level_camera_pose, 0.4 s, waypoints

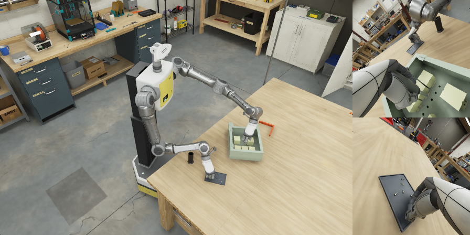R 224 1549 1046, 0 100 0, 29 0 -96, 0, tips 19 44 121, 20 57 122, 7 48 69, -11 46 61. L 520 1430 1296, 7 100 4, 48 -7 87, 22, tips 15 -31 133, 27 -69 134, 7 -69 134, -11 -46 61. Base. Camera 1554, -1 68 74, 100 1 0
R556887511500600500529500404000t500500500i500500500m500500500r500500500 L630858574507600504548493587022t500500500i500500500m500500500r500500500 B500500500

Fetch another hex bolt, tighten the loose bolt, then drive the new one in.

R556887511499600499529499404000t500503499i500497499 L630859574507600503548494588006t494465485i498515495m499515494r500501500
